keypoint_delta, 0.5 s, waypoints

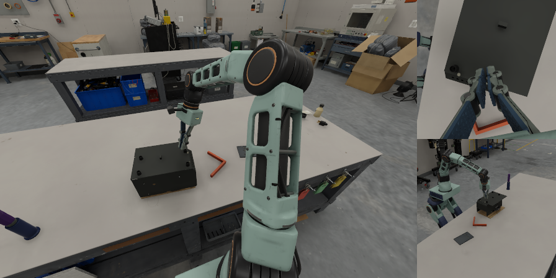R -117 478 523, -25 95 -19, -70 -4 71, 5. Base. Camera 691, 0 65 76, 100 0 0

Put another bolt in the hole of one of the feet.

R471501488543511537548513528 B500500500
